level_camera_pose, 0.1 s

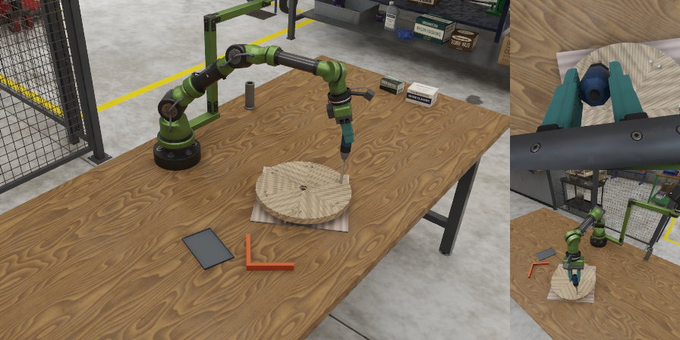R 303 851 1430, 30 95 -2, -10 1 -100, 31. Camera 1079, 1 57 82, 100 -2 0
R576713607530595498490501400031

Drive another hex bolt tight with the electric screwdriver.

R576714608530595498490501400000
